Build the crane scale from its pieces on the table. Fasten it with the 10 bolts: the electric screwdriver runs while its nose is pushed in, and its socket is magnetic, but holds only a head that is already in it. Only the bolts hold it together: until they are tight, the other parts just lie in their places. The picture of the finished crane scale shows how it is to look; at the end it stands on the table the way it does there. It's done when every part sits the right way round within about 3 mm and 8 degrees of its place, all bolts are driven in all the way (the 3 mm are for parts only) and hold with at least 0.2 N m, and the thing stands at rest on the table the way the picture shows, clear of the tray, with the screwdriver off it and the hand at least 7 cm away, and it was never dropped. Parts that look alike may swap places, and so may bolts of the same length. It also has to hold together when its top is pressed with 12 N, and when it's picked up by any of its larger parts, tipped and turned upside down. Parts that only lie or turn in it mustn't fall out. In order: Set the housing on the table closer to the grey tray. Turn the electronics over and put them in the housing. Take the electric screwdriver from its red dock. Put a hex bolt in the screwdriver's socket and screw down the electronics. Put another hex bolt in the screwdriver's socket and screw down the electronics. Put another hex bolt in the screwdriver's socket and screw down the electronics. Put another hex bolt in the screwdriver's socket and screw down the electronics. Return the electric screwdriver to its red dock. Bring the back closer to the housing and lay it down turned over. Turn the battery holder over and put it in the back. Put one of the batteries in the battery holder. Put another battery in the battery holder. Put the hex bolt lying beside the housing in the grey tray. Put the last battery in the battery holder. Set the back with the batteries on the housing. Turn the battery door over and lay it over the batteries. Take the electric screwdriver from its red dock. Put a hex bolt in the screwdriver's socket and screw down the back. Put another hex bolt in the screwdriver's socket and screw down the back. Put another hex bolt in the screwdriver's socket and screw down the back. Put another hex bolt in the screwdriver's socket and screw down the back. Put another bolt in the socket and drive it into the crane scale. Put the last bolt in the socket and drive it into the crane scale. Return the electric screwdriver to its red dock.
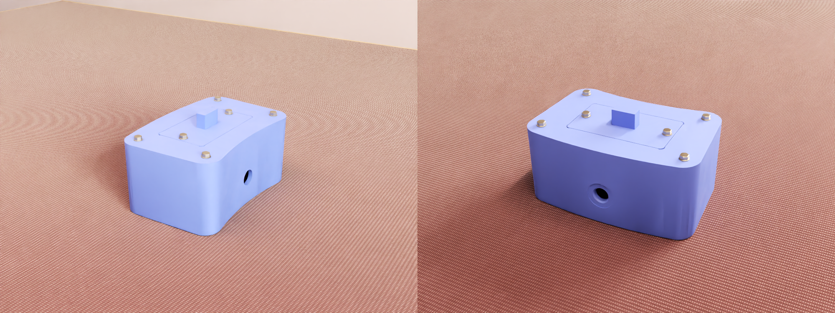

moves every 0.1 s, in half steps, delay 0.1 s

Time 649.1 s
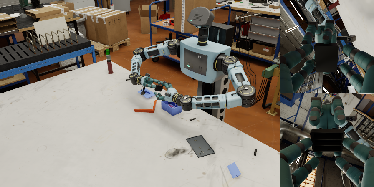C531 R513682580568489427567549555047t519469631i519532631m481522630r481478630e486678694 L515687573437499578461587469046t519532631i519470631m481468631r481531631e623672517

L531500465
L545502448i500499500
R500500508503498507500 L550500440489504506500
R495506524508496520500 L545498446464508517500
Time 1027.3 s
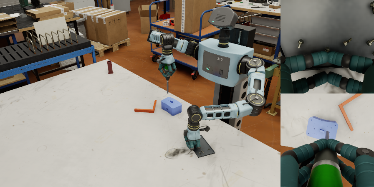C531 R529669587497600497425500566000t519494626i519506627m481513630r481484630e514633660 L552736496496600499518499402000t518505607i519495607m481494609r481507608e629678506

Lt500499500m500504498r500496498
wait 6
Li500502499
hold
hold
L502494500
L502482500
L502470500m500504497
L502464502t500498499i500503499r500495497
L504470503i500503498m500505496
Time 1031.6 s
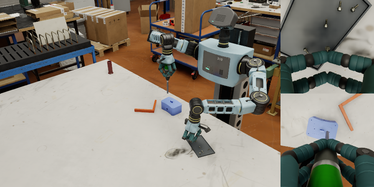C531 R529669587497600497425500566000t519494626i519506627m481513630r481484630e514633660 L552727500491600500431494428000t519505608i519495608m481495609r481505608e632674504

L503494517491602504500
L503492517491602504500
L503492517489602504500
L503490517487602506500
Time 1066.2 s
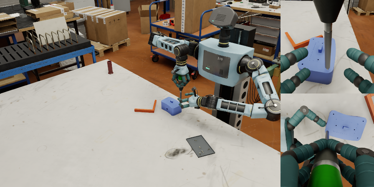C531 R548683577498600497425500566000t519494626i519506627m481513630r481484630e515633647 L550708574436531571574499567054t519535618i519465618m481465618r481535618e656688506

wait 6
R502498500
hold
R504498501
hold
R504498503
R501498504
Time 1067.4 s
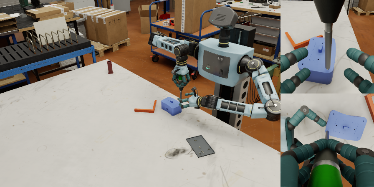C531 R548683577498600497425500566000t519494626i519506627m481513630r481484630e515633646 L550708574436531571574499567054t519535618i519465618m481465618r481535618e656688506

hold
R499500504
R497500504
R498498502
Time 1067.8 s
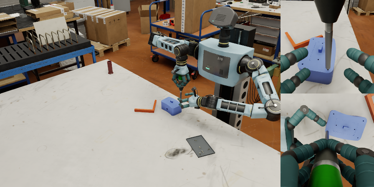C531 R548683577498600497425500566000t519494626i519506627m481513630r481484630e515633647 L550708574436531571574499567054t519535618i519465618m481465618r481535618e656688506

R498498500
R500498498
R502498498
R504500499
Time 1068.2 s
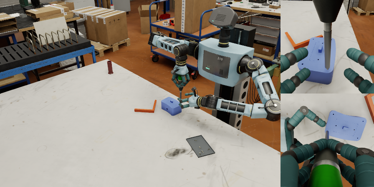C531 R548683577498600497425500566000t519494626i519506627m481513630r481484630e515633647 L550708574436531571574499567054t519535618i519465618m481465618r481535618e656688506

R506498501
R506498503t499515491
R505498505
R503498507
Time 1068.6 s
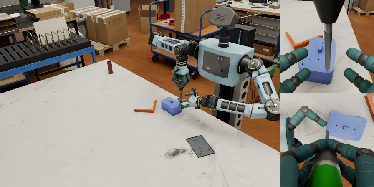C531 R549683577498600498425500566000t519494626i519506627m481513630r481484630e515633646 L550708574436531571574499567054t519535618i519465618m481465618r481535618e656688506

R498498508
R497498506
R495500503
R496500499
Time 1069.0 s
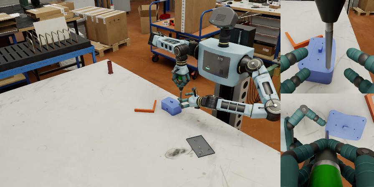C531 R548683578498600497425500566000t519494626i519506627m481513630r481484630e515633647 L550708574436531571574499567054t519535618i519465618m481465618r481535618e656688506

R498498498
R501498496
R505498497
hold
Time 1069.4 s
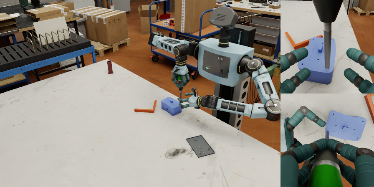C531 R548683577498600498425500566000t519494626i519506627m481513630r481484630e515634647 L550708574436531571574499567054t519535618i519465618m481465618r481535618e656688506

hold
R503498505
hold
hold
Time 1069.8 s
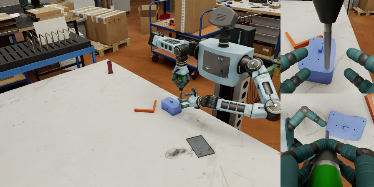C531 R548683577498600498425500566000t519494626i519506627m481513630r481484630e515633646 L550708574436531571574499567054t519535618i519465618m481465618r481535618e656688506

hold
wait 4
R500498500
R500500498
R502498498
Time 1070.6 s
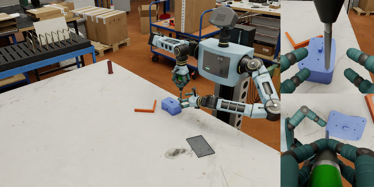C531 R548683577498600497425500566000t519494626i519506627m481513630r481484630e515633647 L550708574436531571574499567054t519535618i519465618m481465618r481535618e656688506

R504498501
R506500503
R505498505
R505498507
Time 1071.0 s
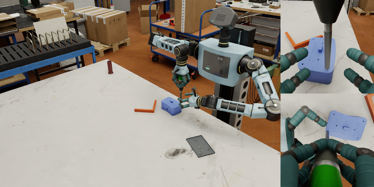C531 R549683577497600498425500566000t519495626i519506627m481513630r481484630e515633646 L550708574436531571574499567054t519535618i519465618m481465618r481535618e656688506

R503498507
R501500506
R497498506
hold
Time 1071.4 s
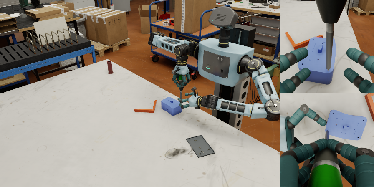C531 R549683578498600497425500566000t520494626i519506627m481513630r481484630e515633647 L550708574436531571574499567054t519535618i519465618m481465618r481535618e656688506

R495500503
R496500499
R496498497
R499498496
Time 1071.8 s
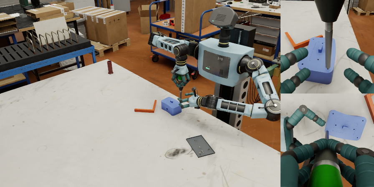C531 R548683578498600497425500566000t520494626i519506627m481513630r481484630e515634647 L550708574436531571574499567054t519535618i519465618m481465618r481535618e656688506

R501498496
R503498496
R505498497
R506498499
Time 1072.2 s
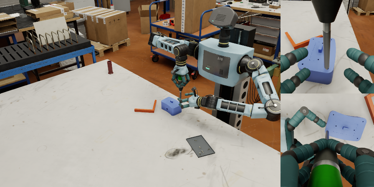C531 R548683577498600498425500566000t520494626i519506627m481513630r481484630e515634646 L550708574436531571574499567054t519535618i519465618m481465618r481535618e656688506

R508498502
R507498505
R507498507
R504498509
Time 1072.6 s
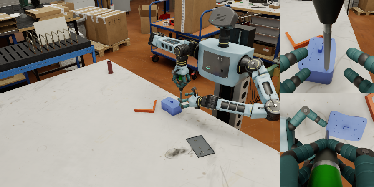C531 R549683577497600497425500566000t520495626i519506627m481513630r481484630e515633646 L550708574436531571574499567054t519535618i519465618m481465618r481535618e656688506

R502498509
R498498508
R495500507
R493500505
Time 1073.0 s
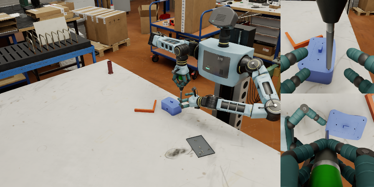C531 R549683578498600497425500566000t520494626i519505627m481513630r481484630e515634647 L550708574436531571574499567054t519535618i519465618m481465618r481535618e656688506

R494500501
R498498498
R503498496
hold
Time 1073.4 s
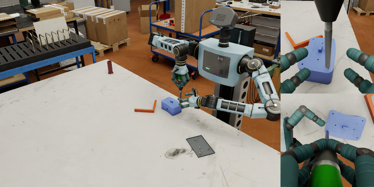C531 R548683578498600497425500566000t520494626i519506627m481513630r481484630e515634647 L550708574436531571574499567054t519535618i519465618m481465618r481535618e656688506

hold
hold
hold
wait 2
Re479598471
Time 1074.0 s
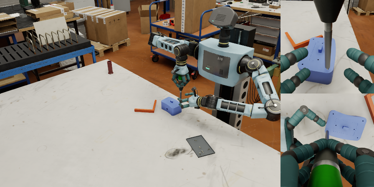C531 R548683577498600498425500566000t520494626i519506627m481513630r481484630e515634647 L550708574436531571574499567054t519535618i519465618m481465618r481535618e656688506

R502496500
R500492502
R500488502
hold
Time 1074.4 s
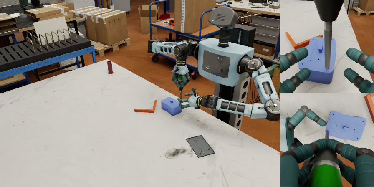C531 R548683577498600497425500566000t520494626i519506627m481513630r481484630e512645643 L550708574436531571574499567054t519535618i519465618m481465618r481535618e656688506

R504492503
hold
hold
hold
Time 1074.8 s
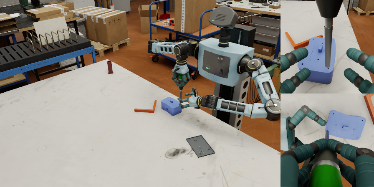C531 R548682577498600497425500566000t520494626i519506627m481513630r481484630e512645643 L550708574436531571574499567054t519535618i519465618m481465618r481535618e656688506

hold
hold
hold
hold
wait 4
